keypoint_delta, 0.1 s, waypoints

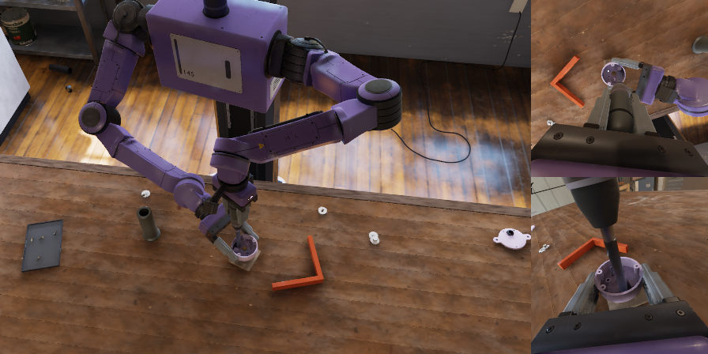R -60 1119 649, 70 34 -63, -67 0 -74, 68. L -71 968 655, 0 100 1, -74 -1 67, 31. Base. Camera 1923, 0 79 62, 100 0 0

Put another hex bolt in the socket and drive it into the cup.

R501499499494502495503501505 L500486501524501478479500518 B500500500
